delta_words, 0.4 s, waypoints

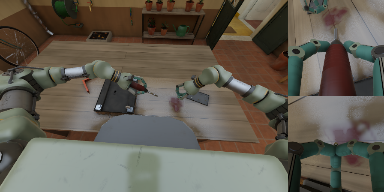R 232 551 352, -42 91 9, 55 33 -77, 0, tips 0 -9 131, 7 4 131, -6 3 131. L -7 453 332, 82 57 -7, -6 -4 -100, 25, tips 0 22 145, 17 -9 145, -18 -10 145. Base. Camera 1367, 0 85 53, 100 0 0

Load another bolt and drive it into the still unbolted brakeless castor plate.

R left 51 up 5 near 11 tipaway 20 ccw 39 tipleft 3t500501499i498498498m503499498 L up 1 tipaway 0 close 15t501477488i476521480m524512485 B500500500
